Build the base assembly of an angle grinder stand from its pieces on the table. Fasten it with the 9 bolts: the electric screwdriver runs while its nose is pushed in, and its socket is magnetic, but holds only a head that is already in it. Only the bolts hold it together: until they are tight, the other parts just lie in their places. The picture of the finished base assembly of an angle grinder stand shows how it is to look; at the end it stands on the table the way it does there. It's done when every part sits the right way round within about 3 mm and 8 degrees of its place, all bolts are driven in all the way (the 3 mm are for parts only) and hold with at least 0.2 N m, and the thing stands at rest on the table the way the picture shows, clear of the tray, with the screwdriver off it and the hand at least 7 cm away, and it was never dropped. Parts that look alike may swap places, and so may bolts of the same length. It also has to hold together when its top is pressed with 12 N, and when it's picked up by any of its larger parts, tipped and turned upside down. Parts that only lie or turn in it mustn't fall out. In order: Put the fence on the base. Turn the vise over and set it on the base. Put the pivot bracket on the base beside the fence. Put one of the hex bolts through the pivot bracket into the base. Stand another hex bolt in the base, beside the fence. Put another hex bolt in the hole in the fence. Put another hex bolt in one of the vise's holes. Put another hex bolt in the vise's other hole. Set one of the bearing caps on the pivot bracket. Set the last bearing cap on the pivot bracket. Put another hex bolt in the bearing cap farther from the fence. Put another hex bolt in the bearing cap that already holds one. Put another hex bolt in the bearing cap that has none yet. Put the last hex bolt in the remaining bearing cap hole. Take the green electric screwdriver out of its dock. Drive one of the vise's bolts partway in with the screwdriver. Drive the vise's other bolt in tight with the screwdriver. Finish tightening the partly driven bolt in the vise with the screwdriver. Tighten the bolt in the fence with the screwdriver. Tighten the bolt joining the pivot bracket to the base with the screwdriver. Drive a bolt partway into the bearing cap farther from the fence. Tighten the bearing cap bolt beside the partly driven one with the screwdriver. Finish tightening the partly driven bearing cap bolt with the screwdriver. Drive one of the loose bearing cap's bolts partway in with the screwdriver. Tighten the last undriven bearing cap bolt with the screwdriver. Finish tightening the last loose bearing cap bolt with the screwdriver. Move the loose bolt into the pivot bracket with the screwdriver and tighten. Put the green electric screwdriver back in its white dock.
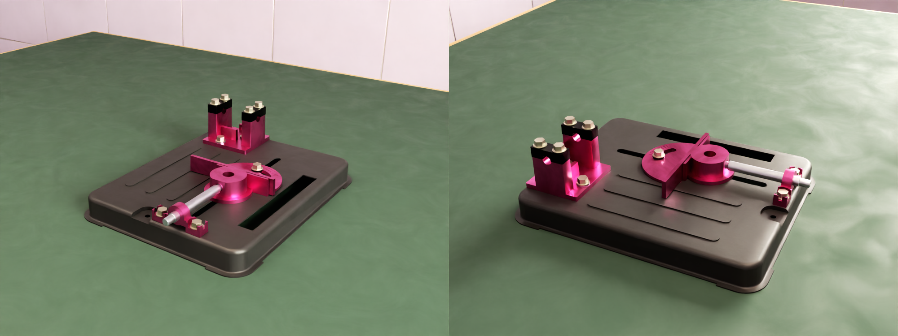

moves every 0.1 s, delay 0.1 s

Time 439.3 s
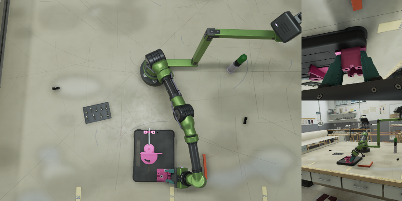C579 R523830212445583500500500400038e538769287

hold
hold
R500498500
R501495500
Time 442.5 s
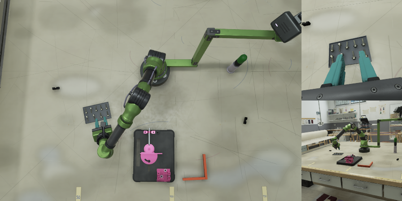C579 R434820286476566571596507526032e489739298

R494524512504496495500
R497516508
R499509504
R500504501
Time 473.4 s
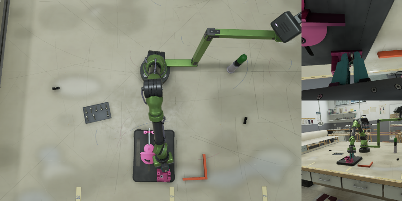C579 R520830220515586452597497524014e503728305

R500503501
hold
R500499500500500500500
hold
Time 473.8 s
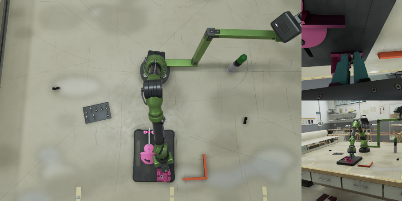C579 R520830220515586451597497524014e503729305

R500499500
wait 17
R500499500
hold
hold
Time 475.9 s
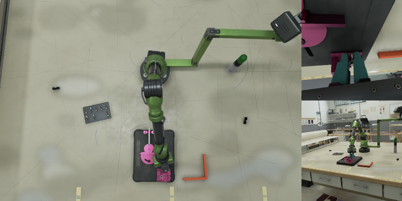C579 R520830220515586452597497524014e503728305

hold
R500501500501500501500
R500502500
R500502500500500500500
R500502500
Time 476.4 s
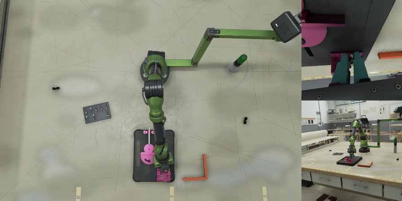C579 R520830220514587452597498524014e504729305

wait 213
R500500500500500500514
R500500500500500500505
hold
hold
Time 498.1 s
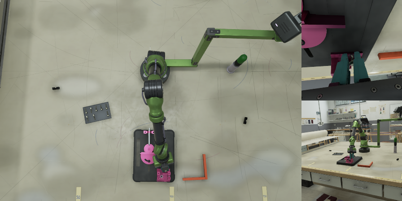C579 R520830220514587452597498524014e504729305

hold
hold
hold
R499497502
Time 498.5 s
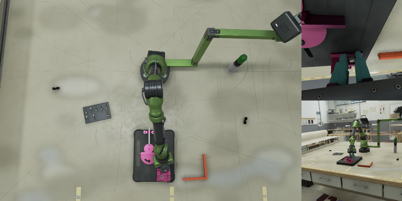C579 R520830220514587452597498524019e504729305

R497493504501500500500
R492490509504500501500
R485488515507500503500
R474488523511499504500
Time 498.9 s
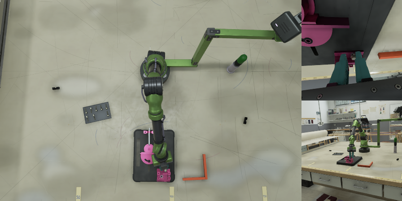C579 R518827223513589456597498524019e503727307

R465490529514499505513
R459493534517499505500
R456496538519499506500
R456498539519499506500
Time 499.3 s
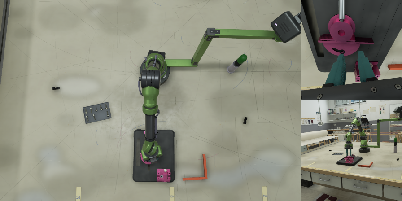C579 R500823239506598480597500526032e500722314

R457499539519499506500
R457499539519499506500
R456498538520499507500
R454499539520499507500
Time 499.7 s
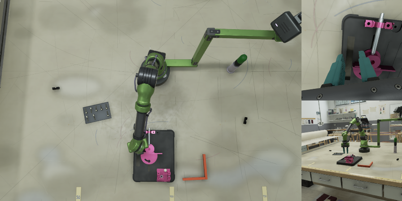C579 R481822256497600508596501527032e497722314

R453500540519499506500
R455503539519499506500
R456505538520499506500
R458504538520499506500
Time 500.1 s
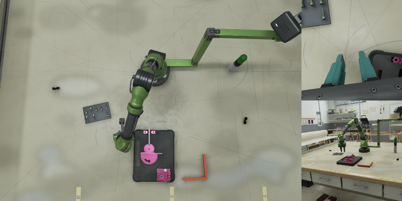C579 R461823273488592536596501529032e493726311

R459503539519499506500
R459505539519499505500
R460508538519500505500
R464509535517500505500
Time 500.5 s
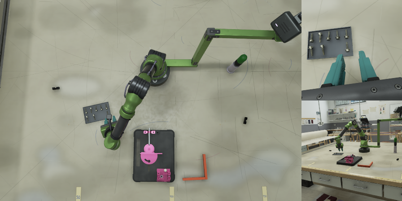C579 R445825288482579558595500530032e489730307

R470509530514499504500
R479508522510499503500
R487508514507499503500
R493506507
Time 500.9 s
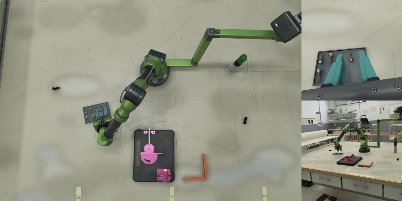C579 R433828300477566572595500531032e485737301

R498502502
hold
R501500499500500500500
hold
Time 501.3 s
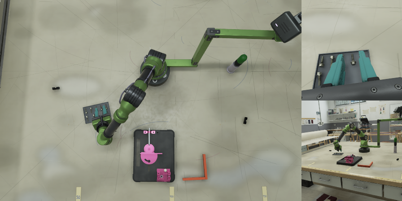C579 R432829301476564573595500531032e484739300

R500500500
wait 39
R500501500500500500487
R499503501
R498507502
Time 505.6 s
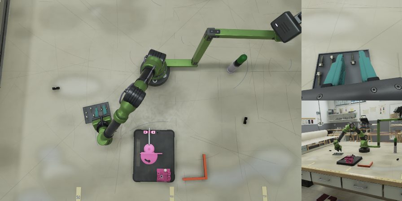C579 R432830301476564573595500531032e484739300

R497510504
R497512504
R499513504
R499511503
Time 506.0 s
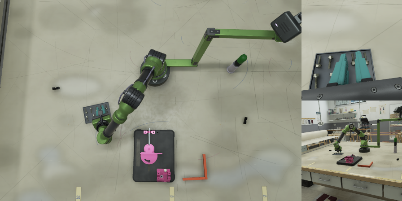C579 R431835302476564573595500531019e482742298

R499507502
R500504501
hold
hold
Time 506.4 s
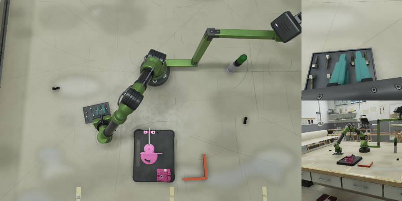C579 R431837303476564573595500531019e482743298

R500499500500500500481
hold
hold
hold
hold
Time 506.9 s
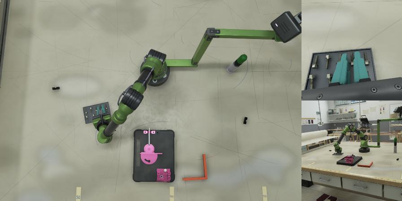C579 R431837303476564573595500531014e482742298

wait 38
R500498500
R501494500499499499500
R504489496498498496500
R509485489498497492500
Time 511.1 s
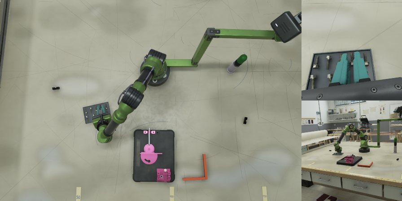C579 R432834302477566572595498533014e483740299

R516482481496495488500
R522481474493493484500
R527485467492491480500
R530490462491490478500
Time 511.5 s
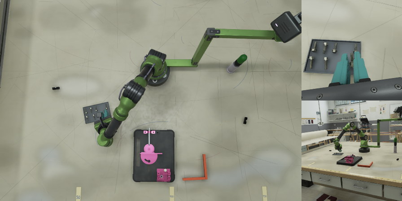C579 R441827291486576563588480543014e484734304

R533493458489489478500
R535493455488488478500
R535494456487487479500
R535497457486487480500
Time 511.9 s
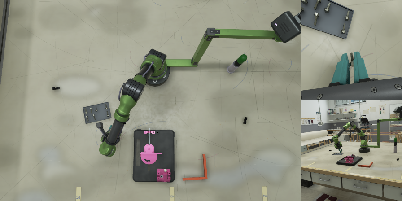C579 R454824274501587550571464561014e483734305

R535498455485486481500
R535499453485486481500
R536500453484486482500
R536500454483486483500
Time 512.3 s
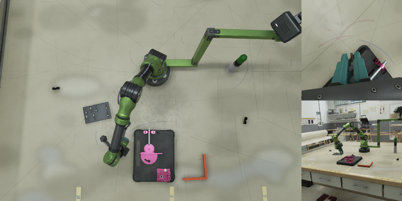C579 R472823252521593530541464584014e481737302

R535500456482486484500
R534502457482487484500
R532506458482487486500
R530509460482488487500
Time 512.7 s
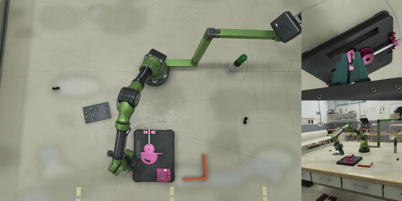C579 R487824233539591512515481597014e478744298

R526510468484490490500
R520509476488493493500
R513508485493496495500
R506507492496498497500
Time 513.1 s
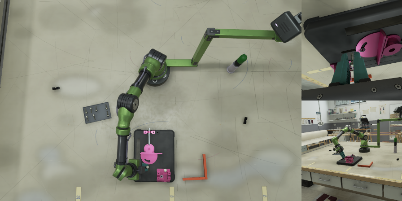C579 R496827222549587501502498600014e477750295

R501504496
hold
hold
R500501501
hold
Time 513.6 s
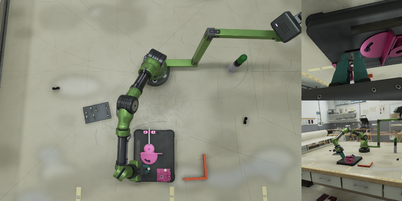C579 R497828221550587500501500600014e476752294

hold
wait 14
R500501499
R501502499
R501503499
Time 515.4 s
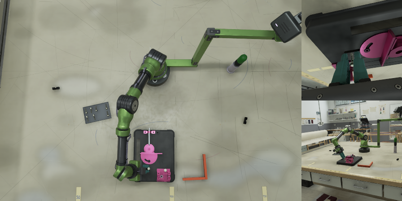C579 R497829221550587500501500600014e476753294

R501503499
R500503499501500501500
R500503500
R500504500
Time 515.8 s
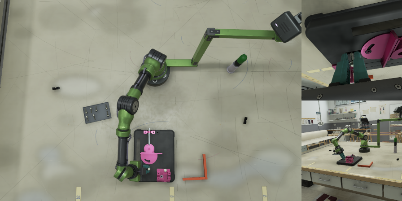C579 R497830220549587500501499600014e477754293

R499503500
R499502500
R500502500
R500502500
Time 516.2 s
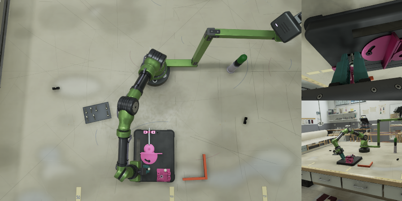C579 R497831220549587500501499600014e477754293

hold
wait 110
R500500500500500500515
R500500500500500500505
hold
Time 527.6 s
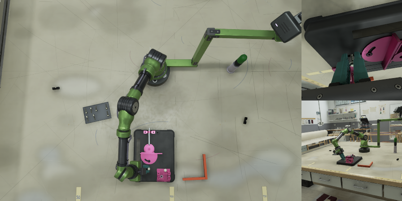C579 R497831220549587500501499600017e477754293

hold
hold
hold
hold
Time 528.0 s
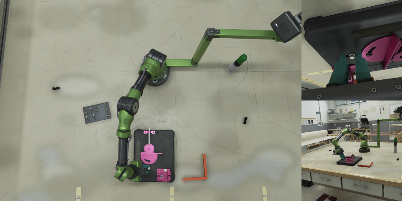C579 R497831220549587500501499600019e477754293

hold
R500500501500500500513
R499497502
R496493504502501501500
R490490510506504503500
R483488516509506505500
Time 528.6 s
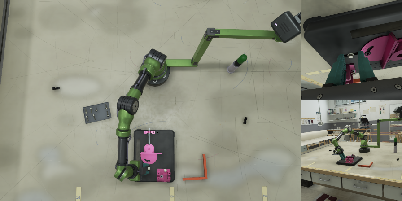C579 R496830221549587501502498600032e477753293

R474489525513509508500
R467490534518512511500
R462493540520515513500
R460496543520516515500
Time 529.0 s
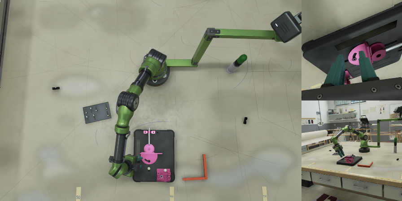C579 R485825232539591512517480596032e478747297

R460498545520516516500
R462499545520515517500
R462500544519515518500
R460500542517515519500
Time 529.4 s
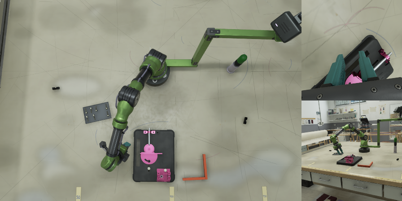C579 R466824254520592535550460577032e480740301

R460501543516515520500
R460501544516515521500
R460502543515514522500
R461503541515514522500
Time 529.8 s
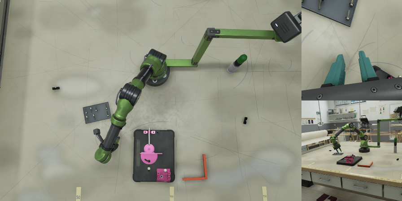C579 R450824270506586551574462556032e480739302

R461505541514513523500
R462506542512512523500e496506497
R468507537510510521500
R475508530508507517500
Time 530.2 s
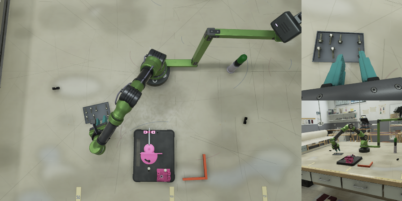C579 R433826289490573567593482532032e480741300

R483508520505504512500
R490507513503503508500
R496504506
R499502502501500501500
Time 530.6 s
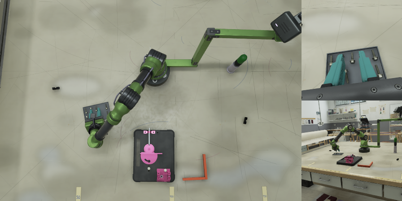C579 R425830299483564575597500523032e479744298

hold
R500500500
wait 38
R500500500500500500487
R500502500500502500500
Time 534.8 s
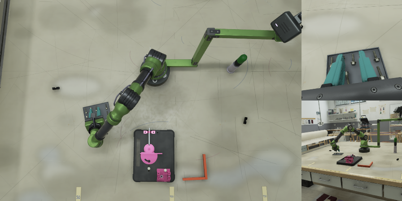C579 R425830299482564575597500523032e479744298

R500505501500503500500
R499509502500504500500
R498511503499504500500
R499512504499503500500
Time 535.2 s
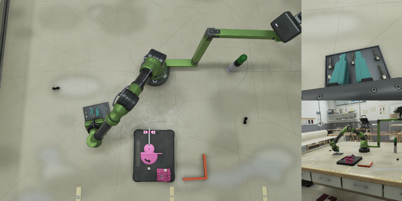C579 R425833300486564576598500518019e477746297

R500512504500502500500
R499509503
R499505502
hold
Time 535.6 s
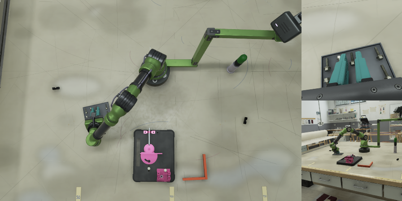C579 R424837301488564576599500516019e475749296

R500500500
R499500499500500500481
hold
hold
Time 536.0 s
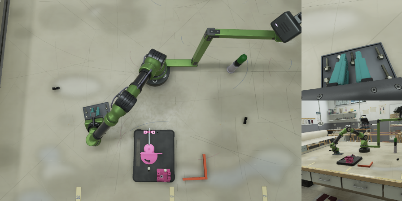C579 R424837301488564576599500516014e475749296

hold
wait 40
R500498500
R500495500
R502489498499500499500
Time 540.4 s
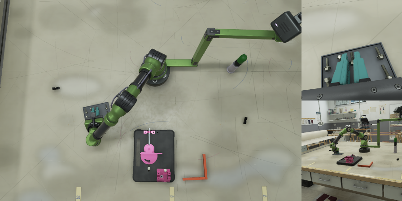C579 R424837301488564576599500516014e475749296

R503484496497500498500
R508480491494499497500
R514476485490499496500
R522477475486498494500
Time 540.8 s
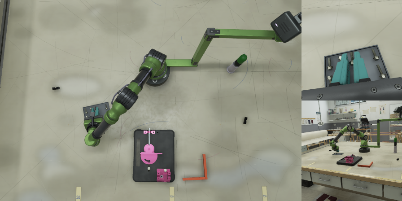C579 R427829298489569571599498517014e478740301

R530481467483497491500
R536485462481497491500
R539488460480497491500
R540490459480497491500
